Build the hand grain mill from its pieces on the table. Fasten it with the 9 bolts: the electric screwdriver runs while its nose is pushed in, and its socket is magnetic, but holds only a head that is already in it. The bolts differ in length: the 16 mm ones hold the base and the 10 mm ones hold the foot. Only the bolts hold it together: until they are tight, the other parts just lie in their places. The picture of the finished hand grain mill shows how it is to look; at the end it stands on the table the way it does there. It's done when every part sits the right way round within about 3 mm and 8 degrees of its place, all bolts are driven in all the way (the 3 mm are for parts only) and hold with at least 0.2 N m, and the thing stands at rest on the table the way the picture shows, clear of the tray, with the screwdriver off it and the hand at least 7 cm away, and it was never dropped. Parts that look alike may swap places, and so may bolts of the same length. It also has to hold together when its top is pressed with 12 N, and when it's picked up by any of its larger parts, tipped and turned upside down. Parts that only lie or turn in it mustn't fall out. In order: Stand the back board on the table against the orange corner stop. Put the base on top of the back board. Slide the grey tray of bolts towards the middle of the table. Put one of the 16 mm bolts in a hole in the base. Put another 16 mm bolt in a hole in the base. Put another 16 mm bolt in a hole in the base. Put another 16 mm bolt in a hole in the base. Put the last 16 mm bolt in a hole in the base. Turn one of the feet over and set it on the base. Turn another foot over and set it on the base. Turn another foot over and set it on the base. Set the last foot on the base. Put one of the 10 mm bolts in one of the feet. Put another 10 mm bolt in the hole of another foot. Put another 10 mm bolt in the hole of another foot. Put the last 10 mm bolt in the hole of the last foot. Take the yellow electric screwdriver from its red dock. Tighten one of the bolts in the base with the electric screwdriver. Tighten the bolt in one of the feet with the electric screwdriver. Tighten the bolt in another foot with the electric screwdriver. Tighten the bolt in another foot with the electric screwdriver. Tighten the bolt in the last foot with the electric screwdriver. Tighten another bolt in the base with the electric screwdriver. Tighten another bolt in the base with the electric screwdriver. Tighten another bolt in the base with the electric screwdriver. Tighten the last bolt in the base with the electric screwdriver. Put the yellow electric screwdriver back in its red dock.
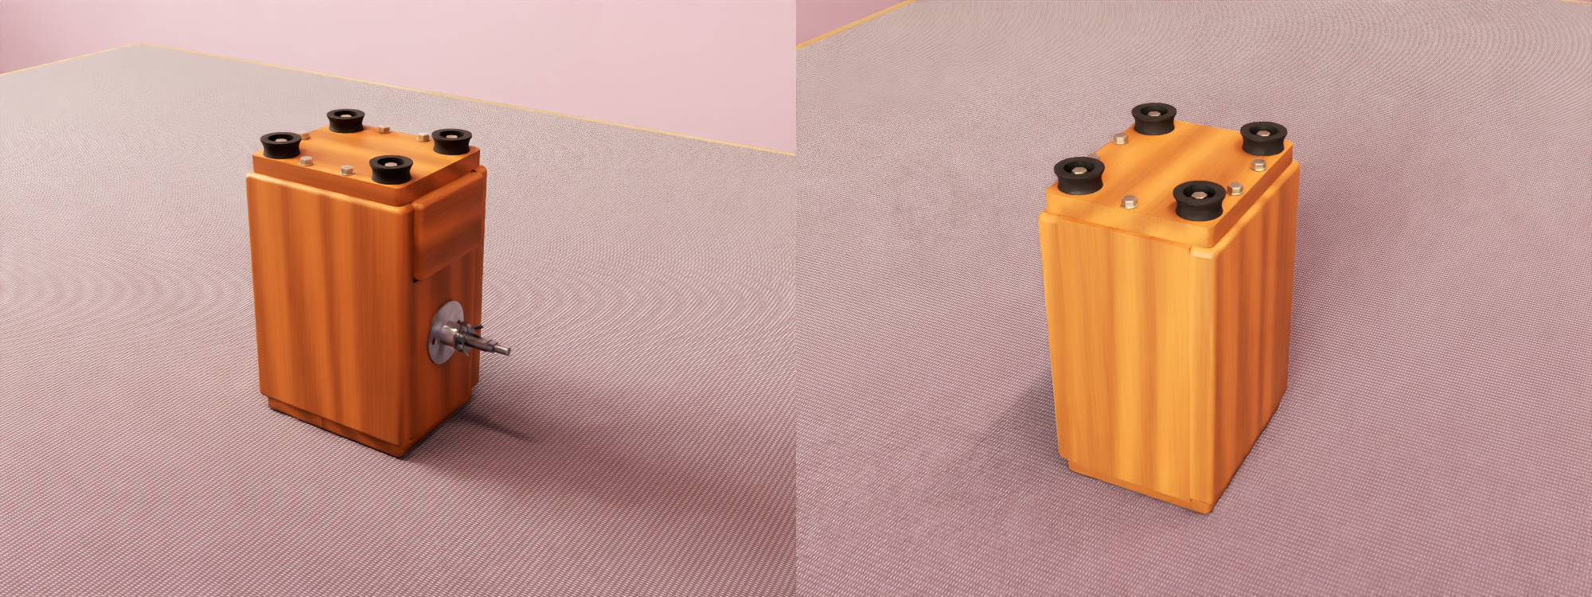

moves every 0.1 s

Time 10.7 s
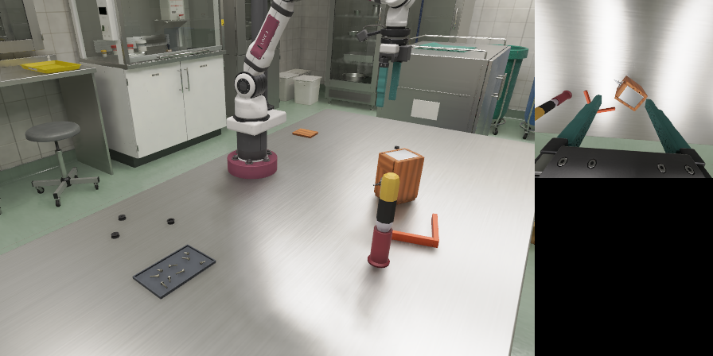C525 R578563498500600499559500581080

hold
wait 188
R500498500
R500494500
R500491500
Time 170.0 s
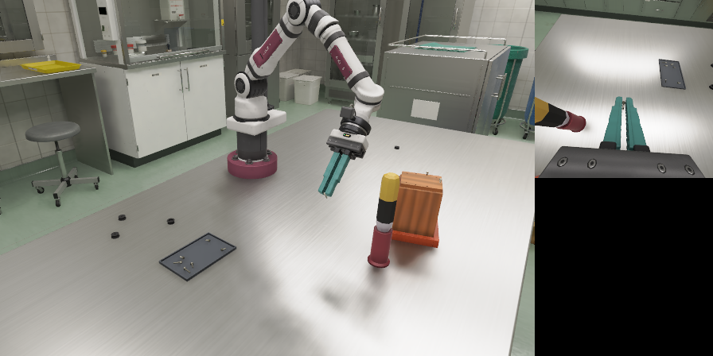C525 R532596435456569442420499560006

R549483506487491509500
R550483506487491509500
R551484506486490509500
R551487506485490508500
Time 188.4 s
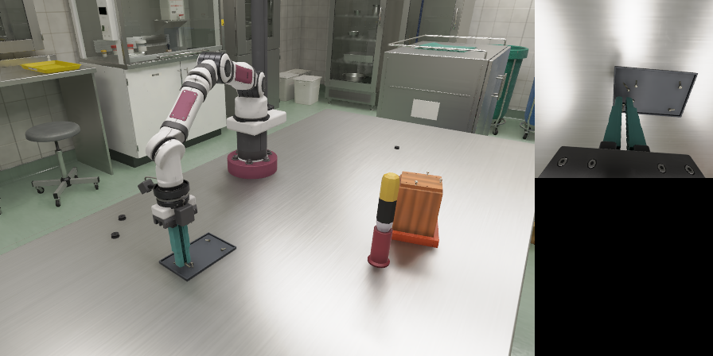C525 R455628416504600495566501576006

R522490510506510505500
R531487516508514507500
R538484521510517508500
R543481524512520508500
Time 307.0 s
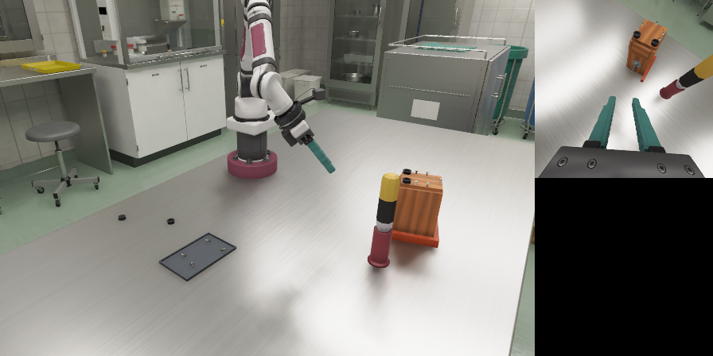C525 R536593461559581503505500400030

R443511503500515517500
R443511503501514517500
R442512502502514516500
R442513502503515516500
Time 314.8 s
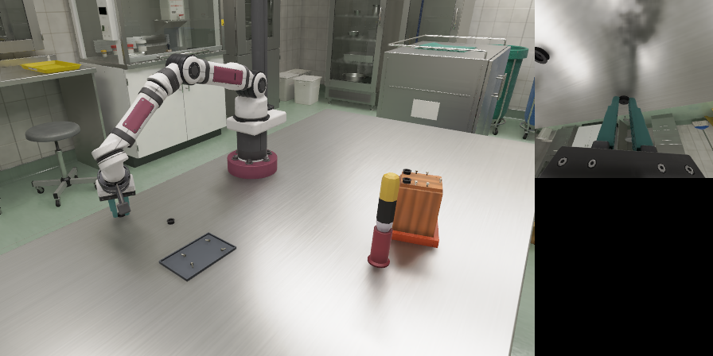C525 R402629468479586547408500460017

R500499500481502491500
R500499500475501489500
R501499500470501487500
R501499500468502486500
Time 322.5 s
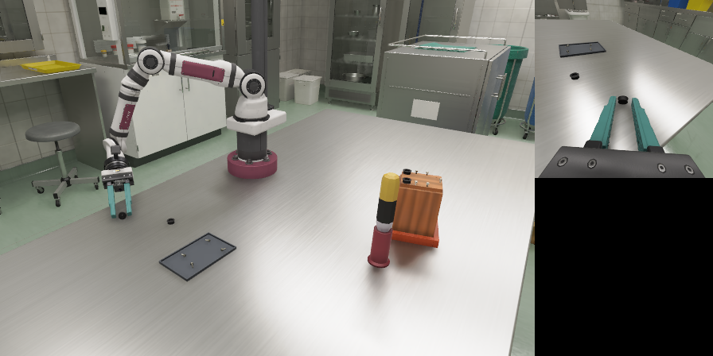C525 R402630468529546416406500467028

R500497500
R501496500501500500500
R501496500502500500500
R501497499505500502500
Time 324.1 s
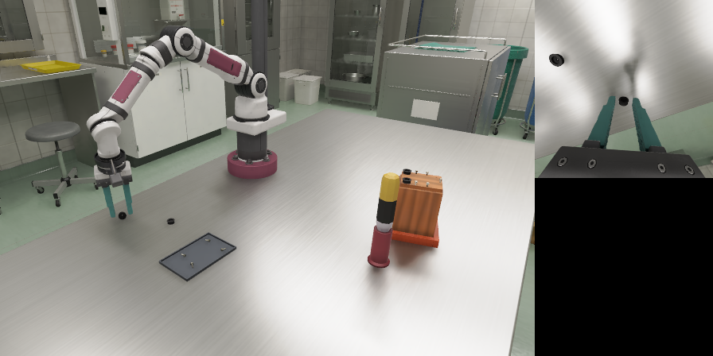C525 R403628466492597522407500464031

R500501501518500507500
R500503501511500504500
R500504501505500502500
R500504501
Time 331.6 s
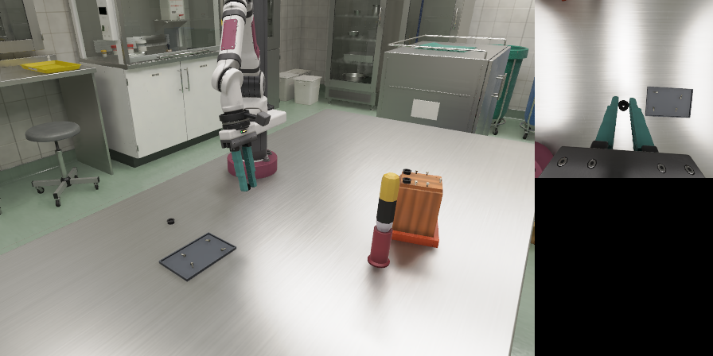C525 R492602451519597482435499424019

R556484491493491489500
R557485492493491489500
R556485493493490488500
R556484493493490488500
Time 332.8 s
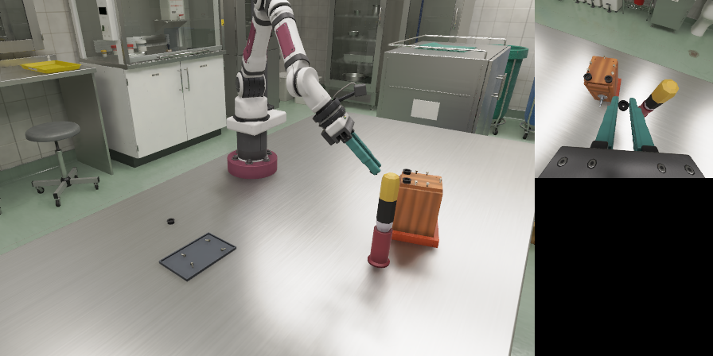C525 R564586441568570479471500404019

R555497496496491486500
R555500498497491487500
R550502499497492488500
R544503499498494490500
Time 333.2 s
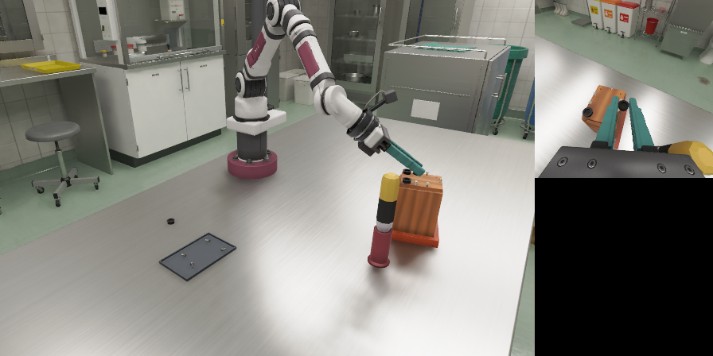C525 R587586440581557487484501401019

R532504499499496493500
R519507500499497495500
R509509500
R503510500
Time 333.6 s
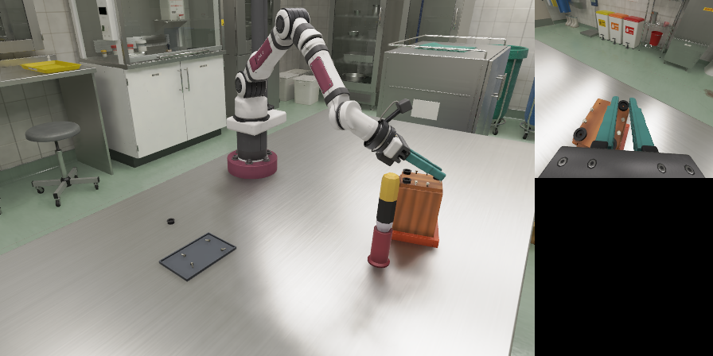C525 R597589440586550490488500401019

R501509500
R500507500
R500504500
hold
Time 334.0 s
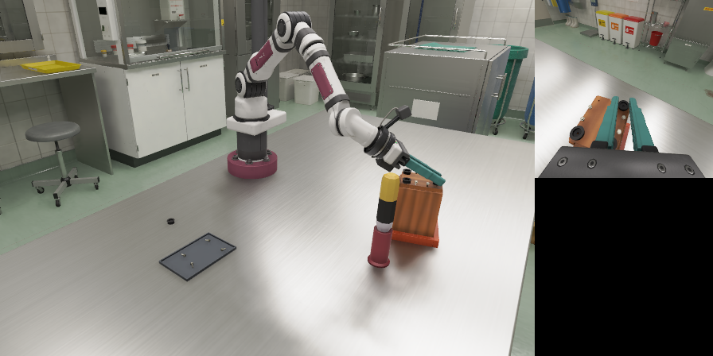C525 R597592440586550490488500401019

hold
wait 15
R500501500
R500502500
R501503499
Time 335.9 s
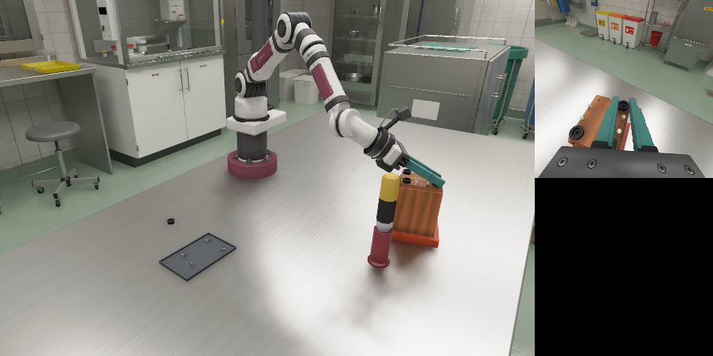C525 R597592440586550490488500401019

R501503499
R500502500
R500502500
R500502500
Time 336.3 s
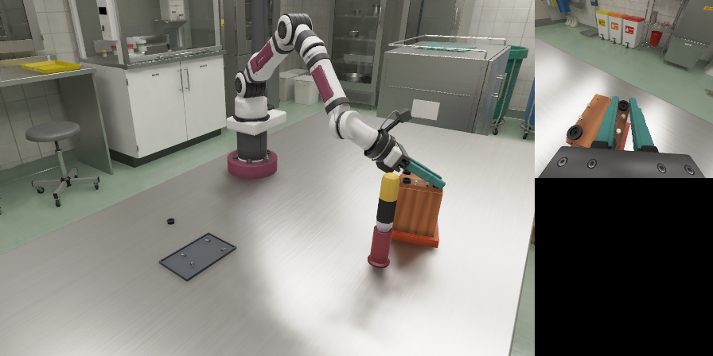C525 R597593440586550490488500401019

R500501500500500500515
R500501500500500500506
hold
hold
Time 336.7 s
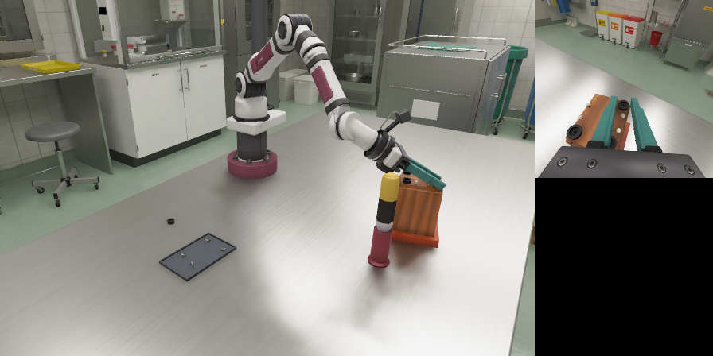C525 R597593440586550490488500401025

hold
hold
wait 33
R499498500
R498494500
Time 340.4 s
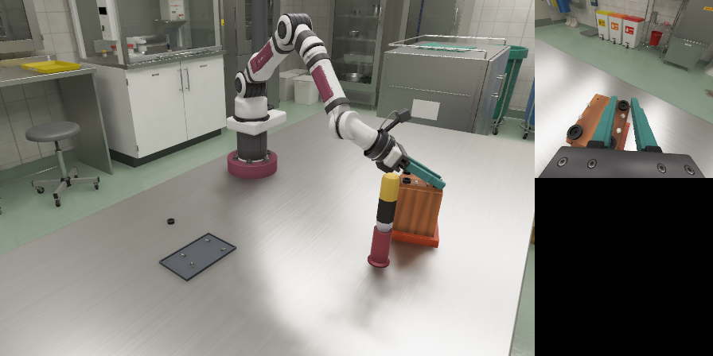C525 R597593440586550490488500401025

R496491500
R494488500
R489489501500500501500
R482492501500501503500
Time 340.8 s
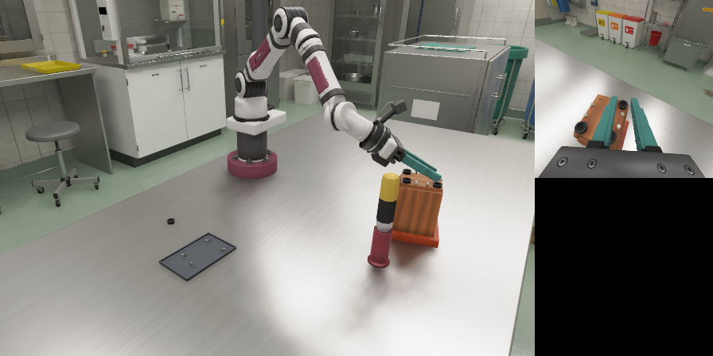C525 R593588440585551490488500401025

R473494502501501506500
R463495503502502509500
R453497504502503511505
R447499507502503513500
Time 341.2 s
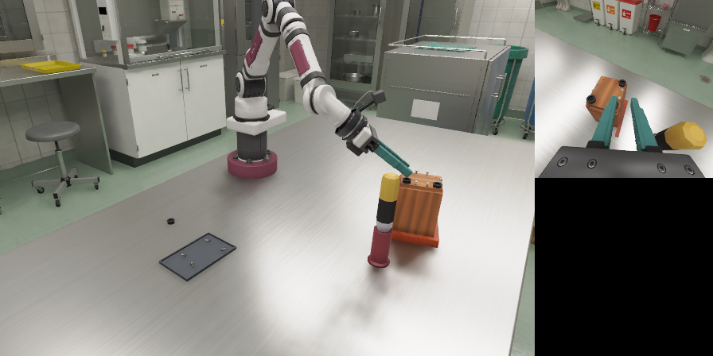C525 R576586442578562487484500401025

R444502510503502515500
R442504511503503515500
R443508511503503515500
R444511510503503516500
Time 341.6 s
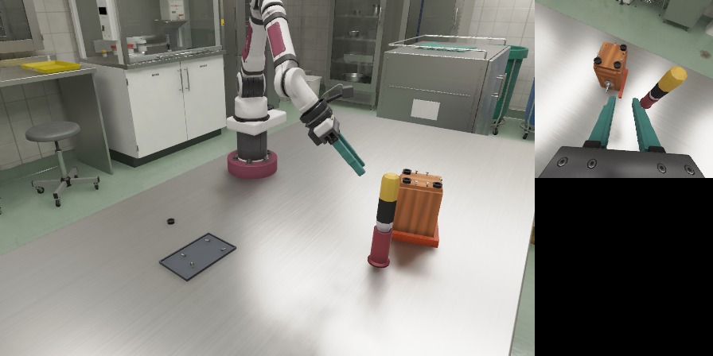C525 R551589447563577486479500402030

R444513510504503516500
R443515510504503515500
R444516509504503515500
R444517507504503515500
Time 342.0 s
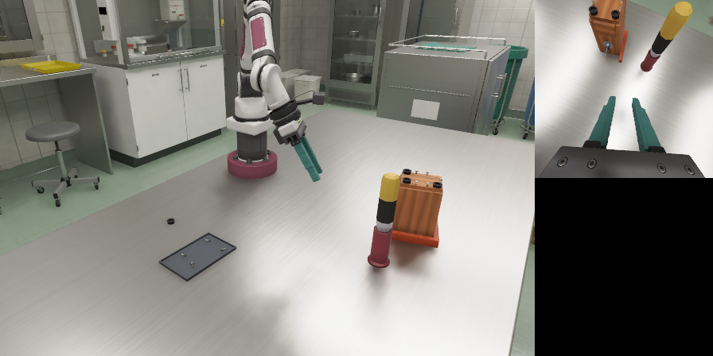C525 R527595451545588488474500403030

R444516506504504515500
R444516506504504515500
R444516507505503515500
R444516508505503515500
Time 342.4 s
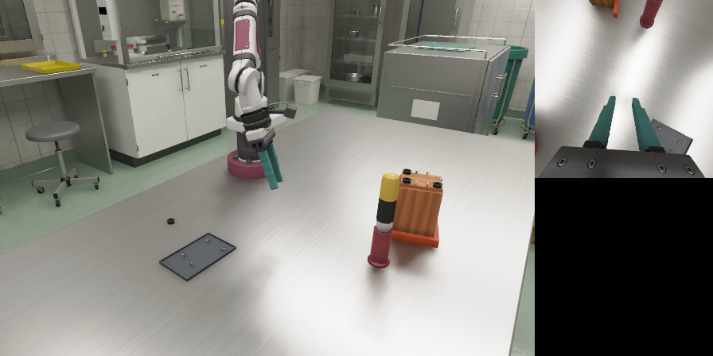C525 R503602454526596492469501405030

R443516508505504515500
R443517507505504514500
R443518507505503514500
R443519506505503515500
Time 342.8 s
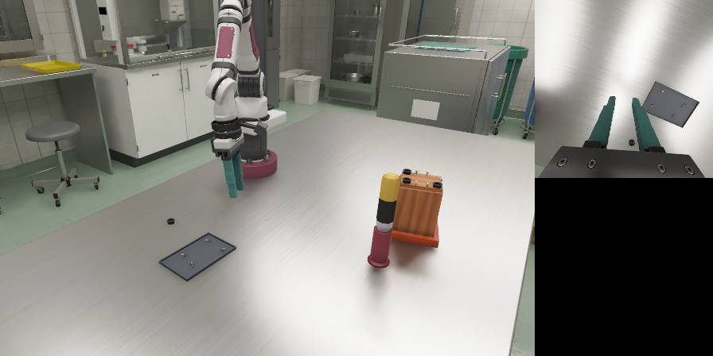C525 R478609457508600498464501407030

R444519505505503515500
R444518506505504515500
R445517506506504515500
R446516505506503515500
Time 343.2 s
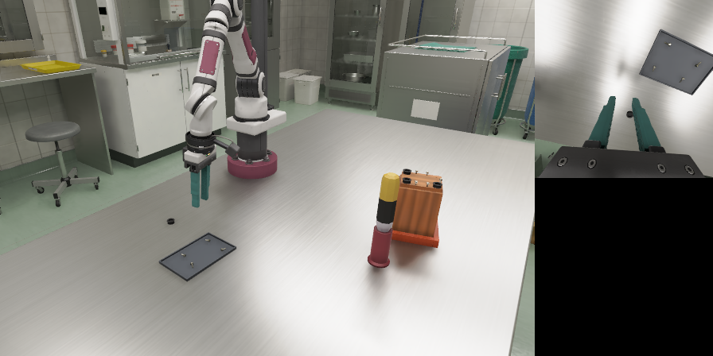C525 R455617460488599507459501409030

R449516506505503514500
R456515506504503512500
R467513505503502510500
R478512504502501507500
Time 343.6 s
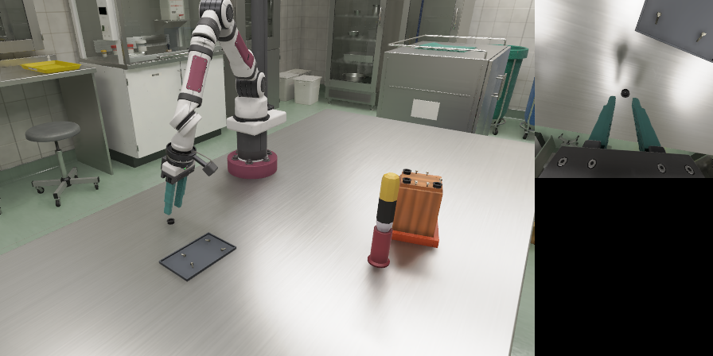C525 R438623462474596513456500410030

R488511502
R495511501501500502500
R499510500
R500507500
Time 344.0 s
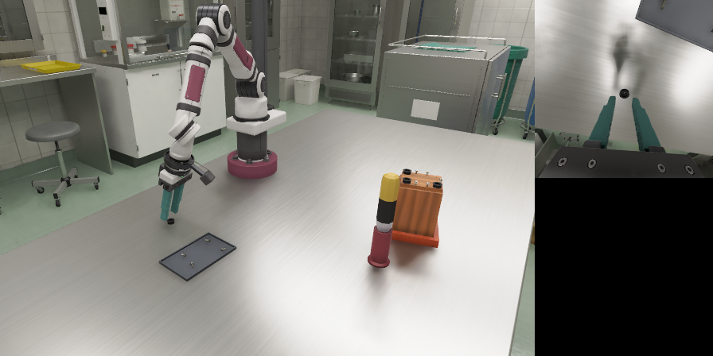C525 R436628463472595514455501410030

R500505500
hold
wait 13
R499500500
R499502500
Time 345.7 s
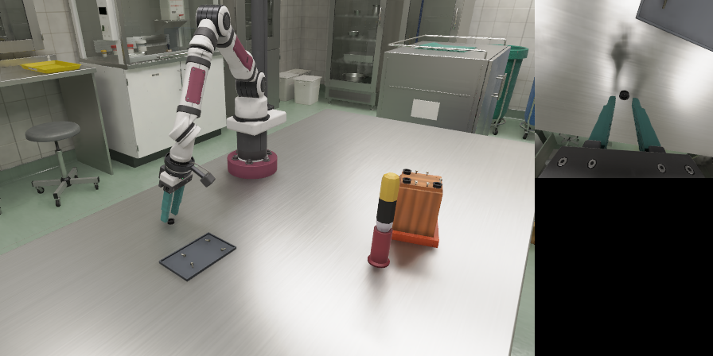C525 R436628463472595514456500410030

R499505500
R499505500
R500504500
R500504500
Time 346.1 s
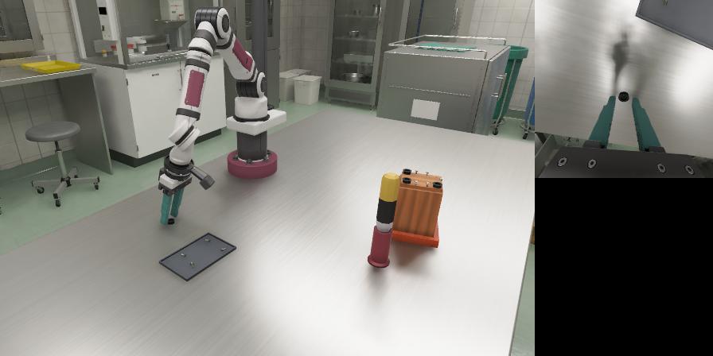C525 R435630463472595514455500410030

R500504500
hold
R500500500500500500470
hold
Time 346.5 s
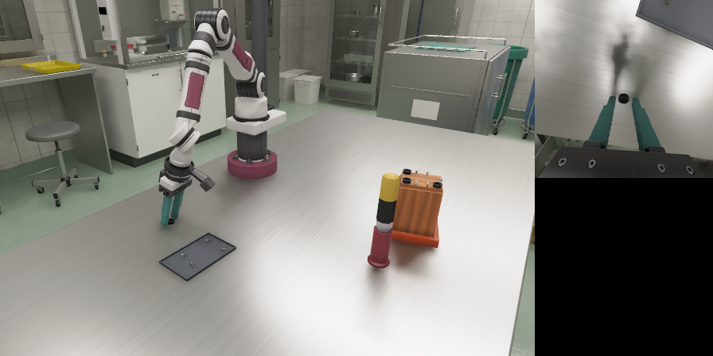C525 R435631463472595514455501410030

hold
hold
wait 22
R500499500
R500496500
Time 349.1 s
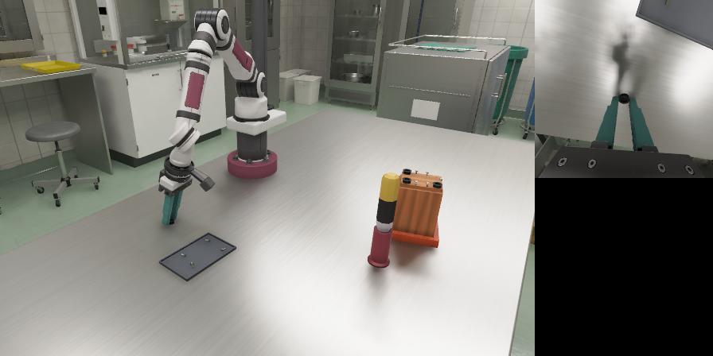C525 R435631463472595514455500410019

R501493500
R502491500500499500500
R507491499500497500500
R514491497500494500500
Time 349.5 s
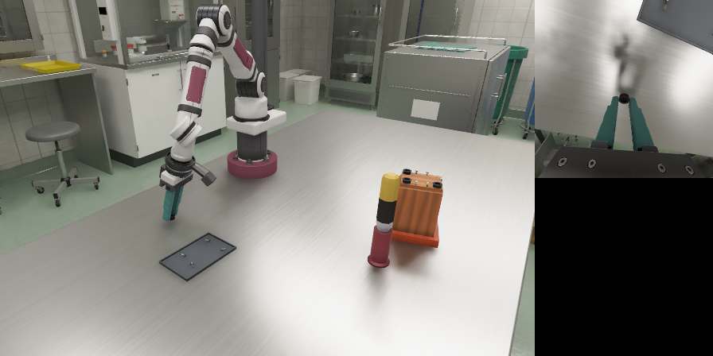C525 R437628462472595513457500410019

R524490497500490500500
R536487495500486500500
R544484495501483499500
R548482496501481499500
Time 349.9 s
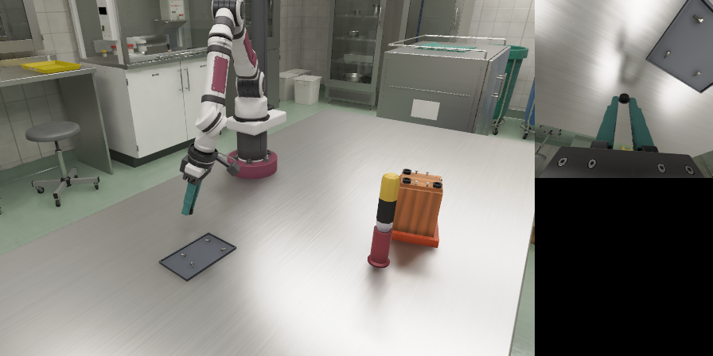C525 R451622460469595507476500403019

R551481496501479499500
R552482497501479499500
R551483498501479498500
R551483498500479498500
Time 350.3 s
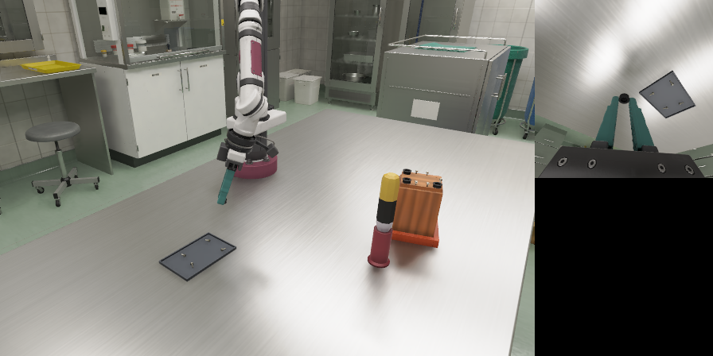C525 R473614459468595498508500400019

R552483497500479498500
R553484497501479499500
R553483497501479499500
R552482498501479499500
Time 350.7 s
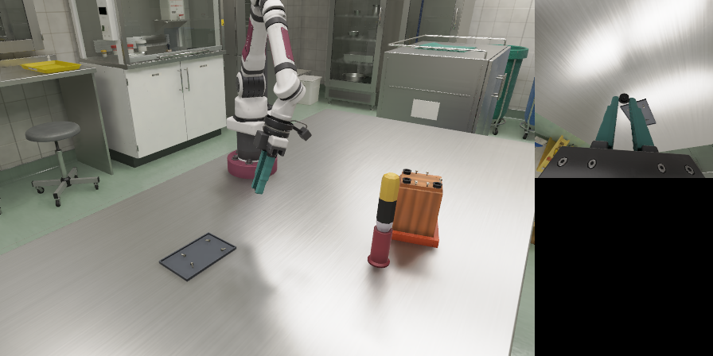C525 R496606458470595488538501408019

R552481497501479498500
R553482497501480498500
R554483496500480499500
R554484497500479499500
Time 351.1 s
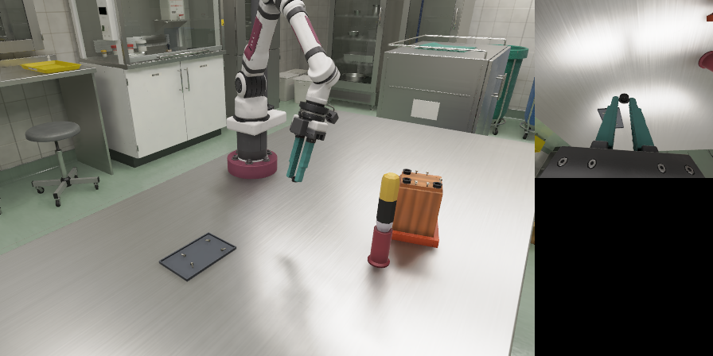C525 R519598457475595480564501423019

R554485497501479499500
R554484495501479499500
R555484494500478499500
R556485495500478498500
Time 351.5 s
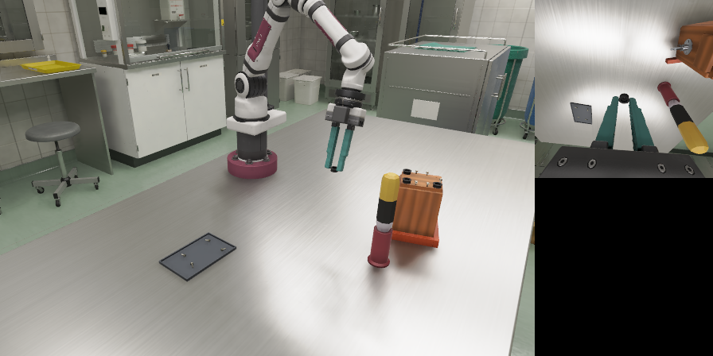C525 R543591455482595474585502447019

R556487495500478499500
R556490495500477499500
R556493496500477499500
R556495496500477498500
